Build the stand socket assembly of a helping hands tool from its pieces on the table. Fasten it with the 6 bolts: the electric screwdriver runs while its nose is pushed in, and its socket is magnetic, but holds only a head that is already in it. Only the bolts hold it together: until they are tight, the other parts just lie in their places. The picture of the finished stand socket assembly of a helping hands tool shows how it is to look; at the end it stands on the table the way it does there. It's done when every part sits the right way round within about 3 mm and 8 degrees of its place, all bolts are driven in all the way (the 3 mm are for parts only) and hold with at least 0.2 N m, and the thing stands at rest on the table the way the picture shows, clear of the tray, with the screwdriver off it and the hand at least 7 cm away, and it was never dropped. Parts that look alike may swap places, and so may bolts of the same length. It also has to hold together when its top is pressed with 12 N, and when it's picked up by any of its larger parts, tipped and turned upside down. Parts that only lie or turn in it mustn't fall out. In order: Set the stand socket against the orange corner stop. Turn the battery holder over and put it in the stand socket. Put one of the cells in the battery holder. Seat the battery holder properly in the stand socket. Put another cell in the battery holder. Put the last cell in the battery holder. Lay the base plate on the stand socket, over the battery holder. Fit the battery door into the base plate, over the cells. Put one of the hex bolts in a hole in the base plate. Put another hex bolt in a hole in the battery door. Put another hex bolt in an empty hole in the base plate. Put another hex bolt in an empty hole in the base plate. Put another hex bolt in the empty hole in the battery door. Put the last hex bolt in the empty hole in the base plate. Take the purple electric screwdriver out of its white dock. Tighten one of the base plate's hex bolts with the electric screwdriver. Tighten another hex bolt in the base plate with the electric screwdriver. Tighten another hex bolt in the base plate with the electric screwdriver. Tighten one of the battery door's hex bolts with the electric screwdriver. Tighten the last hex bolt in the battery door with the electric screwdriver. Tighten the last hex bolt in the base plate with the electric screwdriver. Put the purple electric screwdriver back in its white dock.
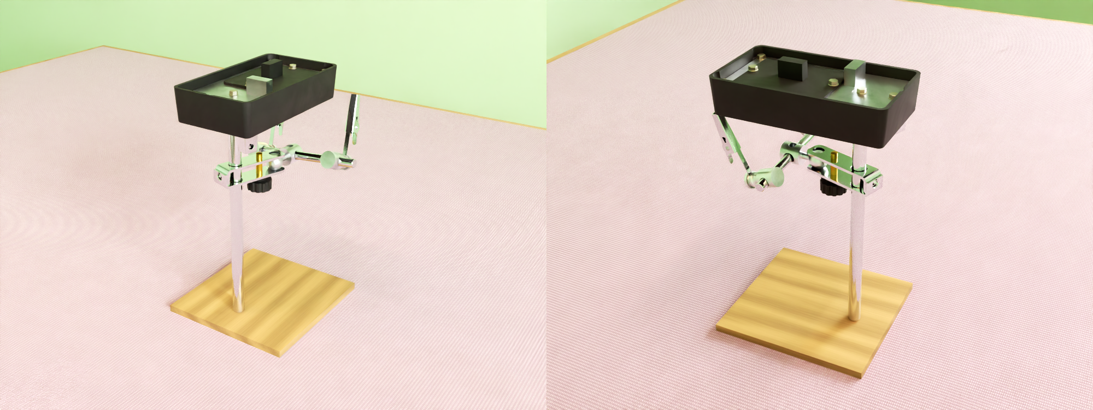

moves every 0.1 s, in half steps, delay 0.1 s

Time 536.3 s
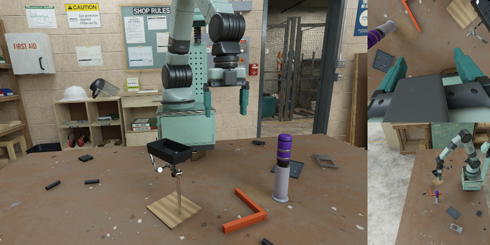C515 R531533390500600501400500492094e507421446

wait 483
R494500499500498500500
R486500496500494500500
R470500488500486500500
R448500480500478500500
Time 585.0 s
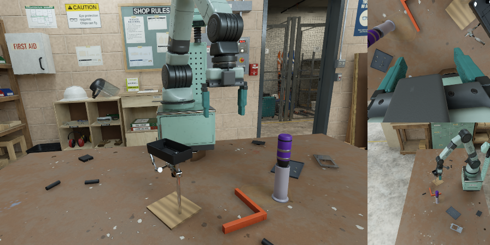C515 R529533389500600501401500489094e506421446

R429502475500470500500
R415504471500462500500
R411510469500460500500
R405520468500458500500
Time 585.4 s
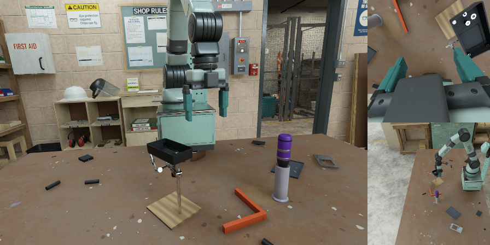C515 R511534383501600501407501463094e499421442

R409528470500460500500
R418532471498464501500
R430534474498468501500
R447532481500476500500
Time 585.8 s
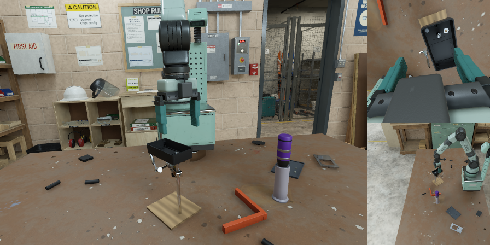C515 R495540377501600501419501442094e493424436

R464528488500484500500
R481518492498492501500
R493510498
hold
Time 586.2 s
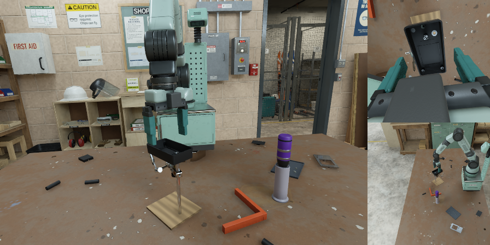C515 R489545375501600500425501434094e489427431

hold
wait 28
R500502500
R500506500
R501512502
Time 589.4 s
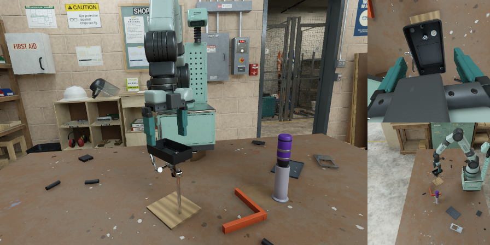C515 R489546375500600500425500434094e489427431

R500520503
R500524503
R500524503
R501520502500498500500
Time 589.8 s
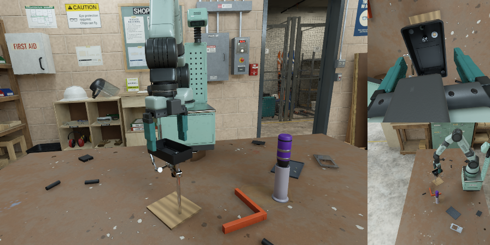C515 R489550375500600500425500434094e489429428

R500518500
R500516500
R500510500
R500506500
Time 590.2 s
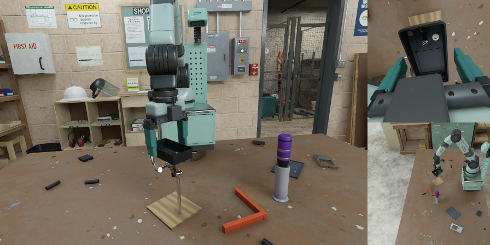C515 R489553375500600500426501433094e489430426

hold
hold
R500500500500500500460
R500500500500500500460
R502500499500500500460
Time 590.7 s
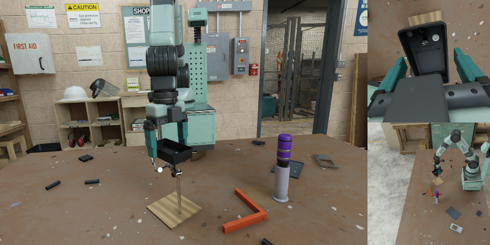C515 R489554375500600500426500433085e489431426

R502500499500500500460
R500500500500500500490
R500500500500500500490
R500500500500500500490
hold
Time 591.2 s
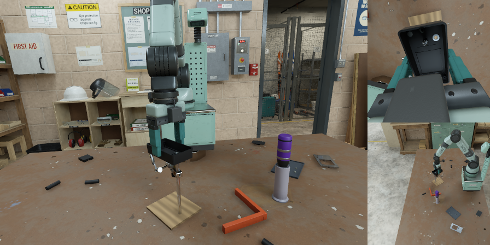C515 R489554375500600500425500433069e489431426

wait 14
R500496500
R500492500
R502486499
R502480499
R510472497500504500500
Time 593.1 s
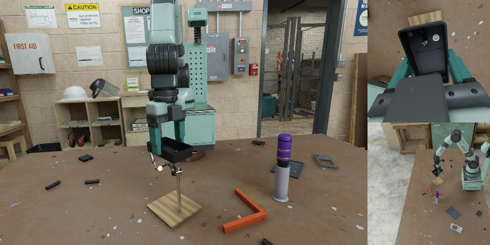C515 R489552375500600501425500433069e489430427

R520470497500506500500
R536476494500510500500
R548484492500514500500
R561490492500516500500
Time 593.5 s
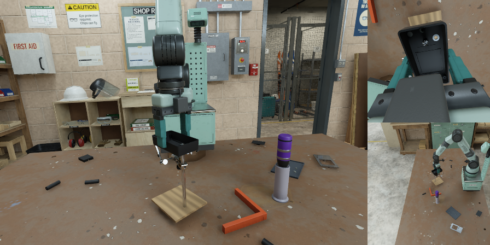C515 R494547374500600501422500438069e492428429

R568494492499518498500
R569498493499518498500
R567500495500518500500
R570500498500518500500
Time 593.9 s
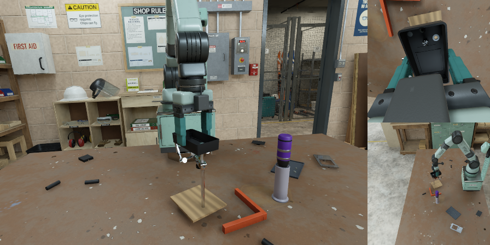C515 R510547373500600501414500450069e501429428

R572500501500520500500
R565502501500518500500
R555506502502514499500
R541512503502512499500
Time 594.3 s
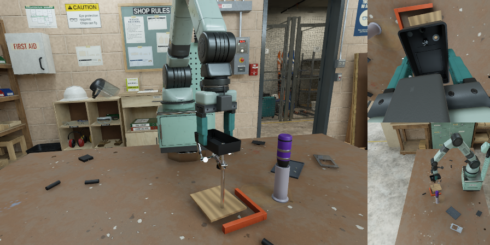C515 R524548373500600501408500461069e508430428

R528516503500508500500
R514518502
R506518501
R502516499
